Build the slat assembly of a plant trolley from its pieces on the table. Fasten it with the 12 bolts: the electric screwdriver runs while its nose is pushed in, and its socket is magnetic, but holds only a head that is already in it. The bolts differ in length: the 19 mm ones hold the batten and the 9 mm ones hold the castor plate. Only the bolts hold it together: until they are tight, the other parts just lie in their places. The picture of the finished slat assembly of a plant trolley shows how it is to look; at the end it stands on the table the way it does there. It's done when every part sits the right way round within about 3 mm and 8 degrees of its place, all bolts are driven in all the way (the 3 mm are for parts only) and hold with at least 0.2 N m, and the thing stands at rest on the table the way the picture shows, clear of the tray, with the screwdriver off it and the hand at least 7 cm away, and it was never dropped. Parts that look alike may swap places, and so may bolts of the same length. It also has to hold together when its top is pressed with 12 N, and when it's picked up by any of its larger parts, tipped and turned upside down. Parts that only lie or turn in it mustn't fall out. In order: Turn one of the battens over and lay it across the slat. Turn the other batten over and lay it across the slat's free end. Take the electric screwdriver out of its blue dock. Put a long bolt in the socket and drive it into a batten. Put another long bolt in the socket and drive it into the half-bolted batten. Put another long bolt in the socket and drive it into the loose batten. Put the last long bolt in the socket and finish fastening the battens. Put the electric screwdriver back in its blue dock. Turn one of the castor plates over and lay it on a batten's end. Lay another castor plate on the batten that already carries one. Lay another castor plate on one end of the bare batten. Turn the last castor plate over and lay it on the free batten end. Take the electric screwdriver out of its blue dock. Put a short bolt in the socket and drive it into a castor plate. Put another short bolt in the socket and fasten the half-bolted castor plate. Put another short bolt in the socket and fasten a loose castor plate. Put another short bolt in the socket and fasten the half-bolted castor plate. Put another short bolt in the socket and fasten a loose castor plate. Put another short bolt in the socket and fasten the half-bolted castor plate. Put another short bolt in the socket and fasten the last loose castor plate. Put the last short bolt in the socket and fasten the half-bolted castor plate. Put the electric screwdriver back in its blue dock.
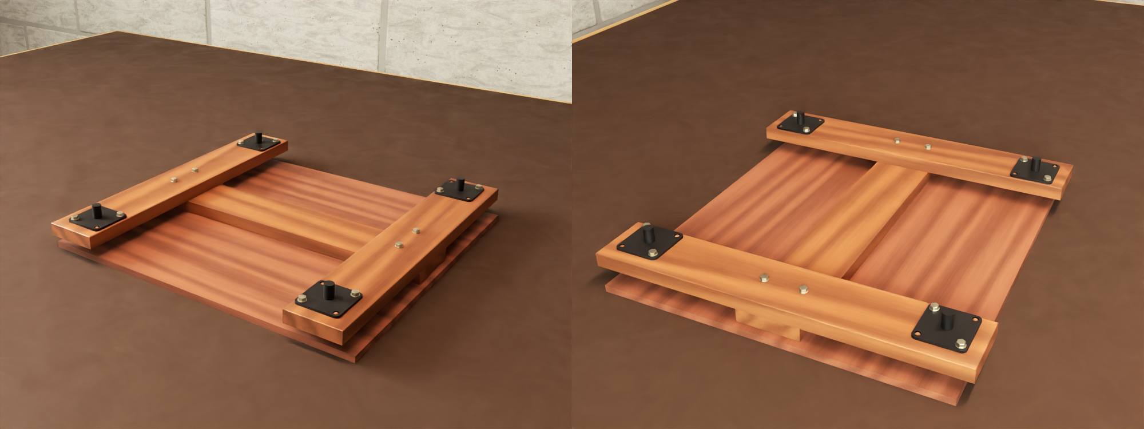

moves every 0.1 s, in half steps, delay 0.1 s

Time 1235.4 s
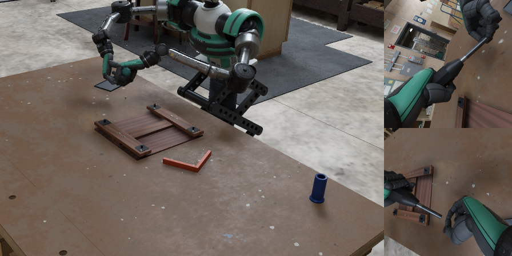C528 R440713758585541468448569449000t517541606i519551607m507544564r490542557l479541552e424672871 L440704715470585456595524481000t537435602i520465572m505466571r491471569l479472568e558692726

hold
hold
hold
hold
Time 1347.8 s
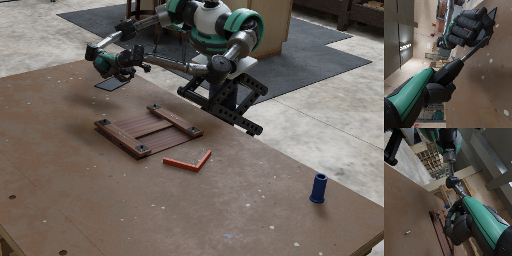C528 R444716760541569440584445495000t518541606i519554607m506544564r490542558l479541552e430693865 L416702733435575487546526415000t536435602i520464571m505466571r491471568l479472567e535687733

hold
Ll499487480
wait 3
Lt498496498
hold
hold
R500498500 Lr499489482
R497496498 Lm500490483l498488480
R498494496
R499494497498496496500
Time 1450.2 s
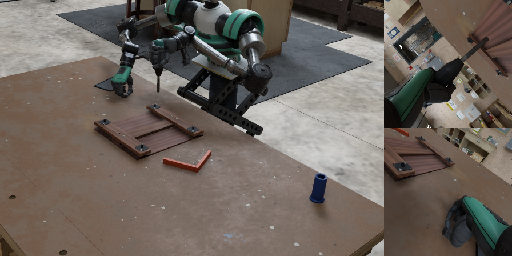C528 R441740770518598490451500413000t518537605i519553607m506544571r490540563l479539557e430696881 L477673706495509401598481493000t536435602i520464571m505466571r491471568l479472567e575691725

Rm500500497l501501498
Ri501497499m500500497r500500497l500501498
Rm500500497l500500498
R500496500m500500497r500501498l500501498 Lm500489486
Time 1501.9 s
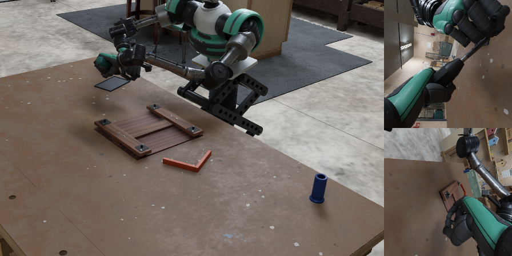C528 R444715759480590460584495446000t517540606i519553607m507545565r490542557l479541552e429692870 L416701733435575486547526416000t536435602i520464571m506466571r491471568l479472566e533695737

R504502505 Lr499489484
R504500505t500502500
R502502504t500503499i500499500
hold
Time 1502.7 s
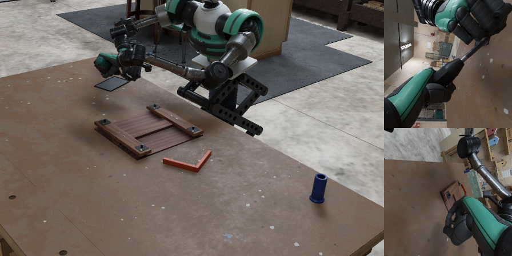C528 R444716761480590461584496446000t517541606i519551607m507545565r490542557l479541552e429692871 L416701732435575486547526416000t536435602i520464571m506466571r491471568l479472566e533695737

Rt501504498i501498499
hold
R502498501
Ri500497499
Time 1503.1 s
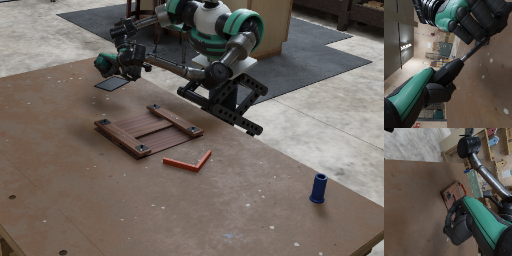C528 R444716761480590461584496446000t518541606i520551607m507545565r490542557l479541552e429693871 L416701732435575487547526416000t536435602i520464571m506466571r491471568l479472566e533695737

hold
hold
hold
hold
Lm499490485l499487480
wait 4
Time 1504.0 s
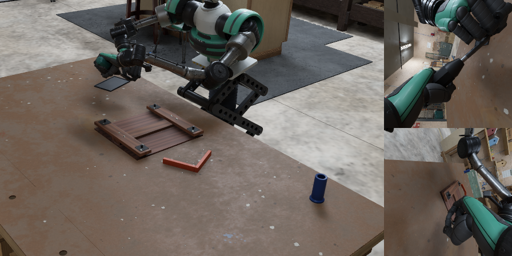C528 R444716761480590461584496446000t518541606i520551607m507545565r490542557l479541552e429693871 L416701732435575487547526416000t536435602i520464571m505466571r491471568l479472566e533695737

hold
hold
Lm500490485
hold
Ll498488480
hold
hold
hold
Li501491482
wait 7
Lm500490485
hold
Li502491482r499489483
hold
hold
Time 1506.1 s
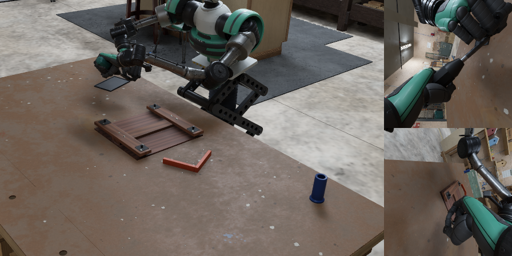C528 R444716761480590461584496446000t518541606i520551607m507545565r490542557l479541552e429693871 L416701732435575487547526416000t536435602i519464571m505466571r491471568l479472566e533695737

hold
hold
Ll499487480
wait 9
Ll498488481
R507504509t500503498i500499499m500500501r500500501l501500501 L497488489
R512512519t500499499i499503500m500498504r500500503l500500503 L491478476498498499500
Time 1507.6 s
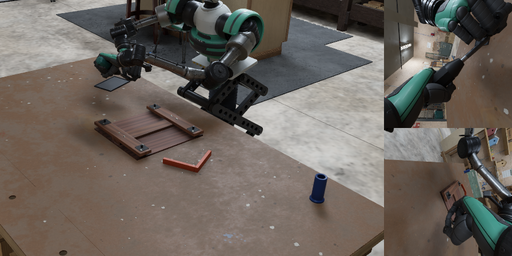C528 R444716761480590461584496446000t518541606i520551607m507545565r490542557l479541552e429693871 L416701732435575487547526416000t536435602i520464571m505466571r491471568l479472566e533695737

R502508524502512497500t500496500i499506500m500497506r500499504l500499504 L496472465488490500500
R486496527503528490500t500495501i499506501m499500507r500498507 L504476458476480502500
R473480526503542488500t500496501m499501505l500499502 L513476447466470505500r498489484
R464472525504550486500m500501503r500499503l500500502 L520474440464466506500
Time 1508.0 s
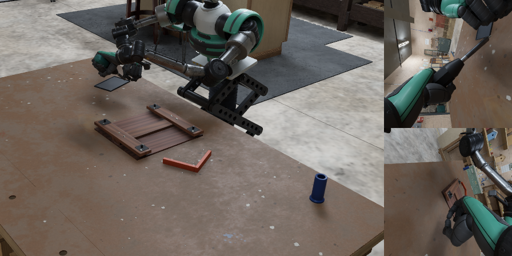C528 R444717765479591464579494439000t517538606i519556607m507542571r490541562l478540556e429693876 L415697725435572475553519417000t536435602i520464571m505466571r491471568l479472566e533691735

R460470525505552484500r500500501l500500502 L519476437462466505500
R457470525505552484500 L516478435461466507500
R455468529505552484500l501499502 L511480434461466507500
R454466531506554483500 L511482432462466505500
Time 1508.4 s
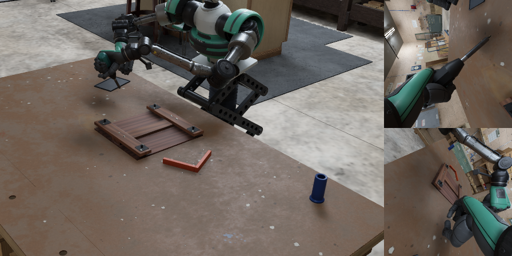C528 R436712770478594475550489414000t517536607i518558608m507543574r490540566l478540558e428690883 L419692710442557442571501430000t536435602i520464571m505466571r491471568l479472566e540690731

R454468531506554483500l500499501 L512482433462466505500
R455470529505552484500e496476519 L514482434461466507500m500490484
R456470530505552484500 L516482438461466507500
R455468532507554485500 L518480439462466505500
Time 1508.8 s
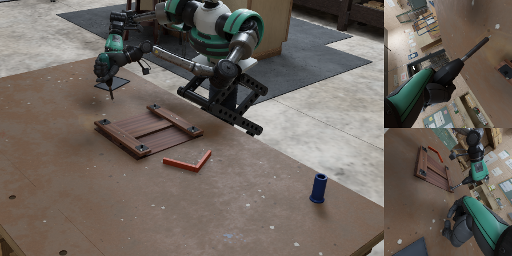C528 R426705777483597486513488401000t517536607i518558608m507543574r490540566l479539560e427686887 L422688695457535416586487451000t536435602i520464571m506466570r491471567l479472566e541691731

R455468532507554485500 L515488448467472504500
R454470531505552484500 L509502458475478503500r499489484
R455472529505550484500 L502516478485486502500m500490485
R456470527505548484500 L500526493l499487481
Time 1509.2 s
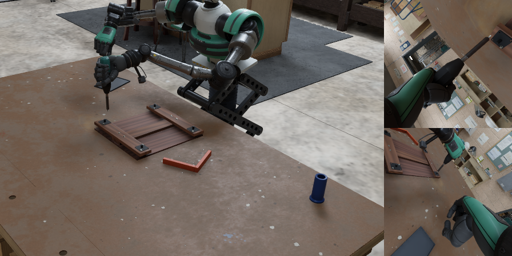C528 R417699784491599495473493404000t517536607i518558608m507543574r490540566l478539560e426682889 L425685683475511404594481473000t536435602i520464571m506466570r491471567l479472566e540693732

R464474521504540489500 L501522503
R476482513504528493500
R489490507502516497500
R496496502501506498500
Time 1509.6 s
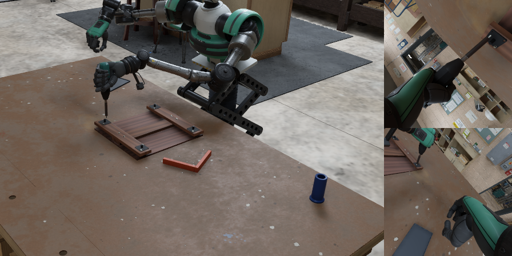C528 R409694788499600500446499416000t517536607i518558608m507543574r490540566l478539560e426680887 L425689682477508403595481476000t536435602i520464571m506466570r491471567l479472566e540695733

R502498501
hold
hold
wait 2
Ll498488481
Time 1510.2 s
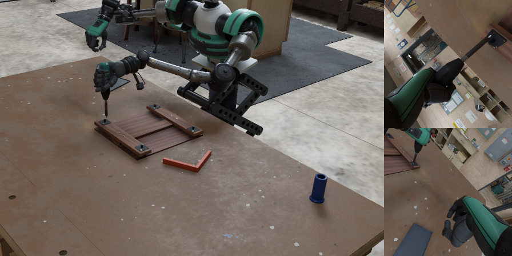C528 R409694788500600500444500417000t517536607i518558608m507543574r490540566l478539560e425680887 L425689682477508403595481476000t536435602i520464571m506466570r491471567l479472566e540695733

L502498501503500502500
hold
hold
L500496500501500498500
hold
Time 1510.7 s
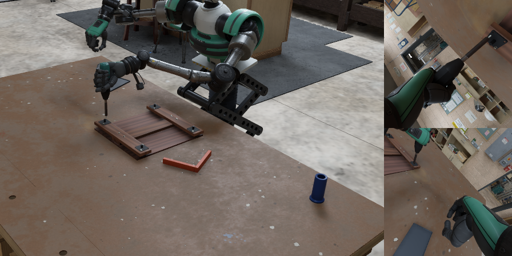C528 R409694788500600500444500417000t517536607i518558608m507543574r490540566l478539560e425680887 L425689682477509403595482476000t536435602i520464571m506466570r491471567l479472566e540696733

hold
hold
hold
hold
hold
Lm499489486
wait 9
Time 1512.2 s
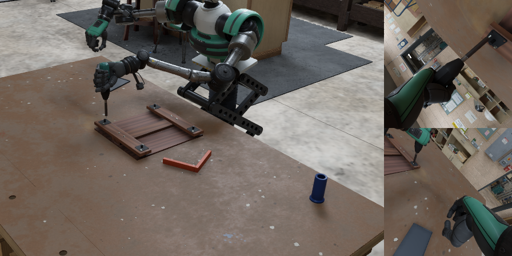C528 R409694788500600500444500417000t517536607i518558608m507543574r490540566l478539560e425680887 L425689682477509403595481476000t536435602i520464571m505466571r491471567l479472566e540695733

hold
Lm500490485
hold
hold
Li501491483
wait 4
L501498503
L498502503
L498504503t498496498l499487481
L499506502
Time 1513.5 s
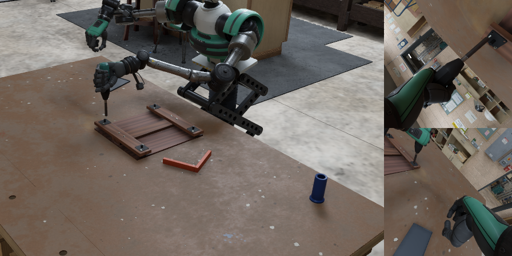C528 R409694788500600500444500417000t517536607i518558608m507543574r490540566l478539560e425680887 L425690682477509403595481476000t536435602i520464571m505466570r491471567l479472566e540696734

L502504501
hold
hold
hold
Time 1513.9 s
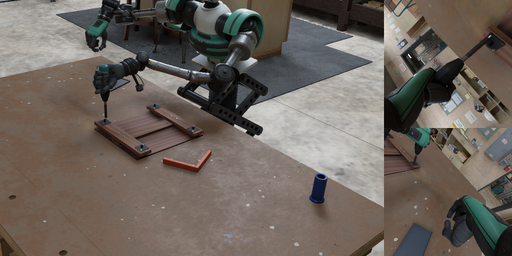C528 R409694788500600500444500417000t517536607i518558608m507543574r490540566l478539560e425680887 L425691682477509403595481476000t536435602i520464571m505466570r491471567l479472566e540696734

hold
hold
Li502491483l498488481
hold
hold
hold
hold
L499496502
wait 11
L503498502
hold
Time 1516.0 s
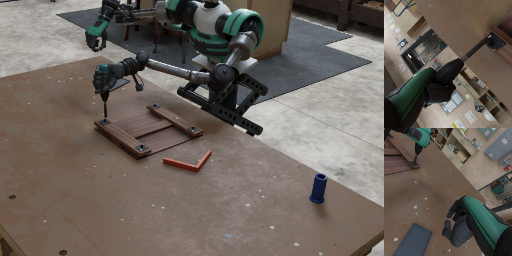C528 R409694788500600500444500417000t517536607i518558608m507543574r490540566l478539560e425680887 L425691682477509403595481476000t536435602i520464571m505466570r491471567l479472566e539696734

hold
hold
hold
hold
Lm500490485
Ll499487481
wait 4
L499498502i501492482
L499500502r499489483
hold
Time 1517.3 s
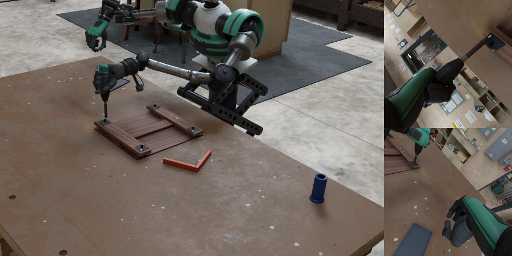C528 R409694788500600500444500417000t517536607i518558608m507543574r490540566l478539560e425680887 L425691682477509403595481476000t536435602i520464571m506466570r491471567l479472566e540696734

L502500501l498488481
hold
hold
hold
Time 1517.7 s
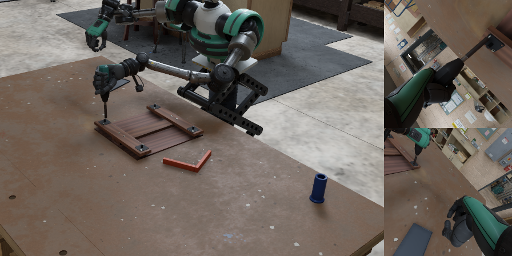C528 R409694788500600500444500417000t517536607i518558608m507543574r490540566l478539560e425680887 L425692683477509403595481476000t536435602i520464571m506466570r491471567l479472566e539696734

hold
hold
hold
hold
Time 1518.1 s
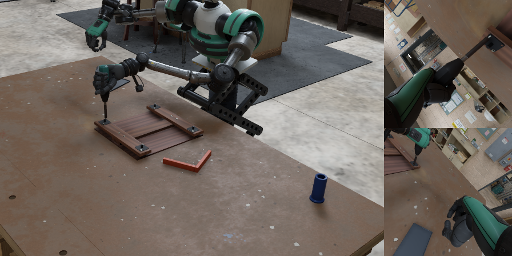C528 R409694788500600500444500417000t517536607i518558608m507543574r490540566l478539560e425680887 L425692682477509403595481476000t536435602i520464571m506466570r491471567l479472566e539696734

hold
hold
Li502491482
Lr499489484
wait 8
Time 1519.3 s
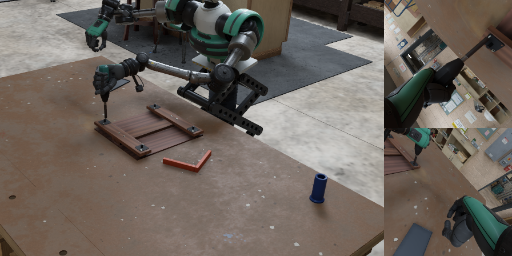C528 R409694788500600500444500417000t517536607i518558608m507543574r490540566l478539560e425680887 L425692682477509403595481476000t536435602i520464571m506466570r491471567l479472566e539696734

L502502501
L502508501
L502510501r498489484
L502512501
